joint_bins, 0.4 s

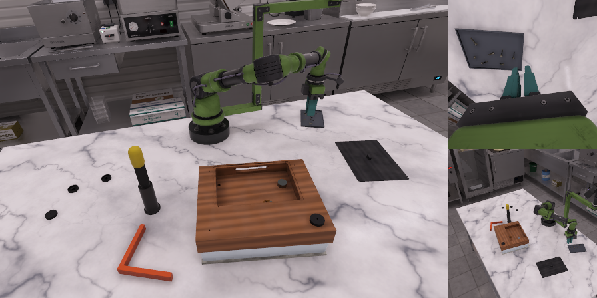R joints -27 67 85 103 142 -98 79, 80 408 75, 0 -2 -100, 98 -21 1, 13. Camera 941 -127 592, -80 16 -58, 23 97 -5

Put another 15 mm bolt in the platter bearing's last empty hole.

72 153 123 85 113 113 81 35
